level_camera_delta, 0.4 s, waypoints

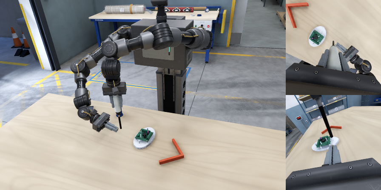R -213 786 933, 86 29 -41, -45 7 -89, 2. L -177 607 911, -1 100 0, -100 -1 1, 30. Base. Camera 865, -4 52 85, 100 7 0

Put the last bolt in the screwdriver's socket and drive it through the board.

R523498483491498498498 L500499501500500500490 B500500500
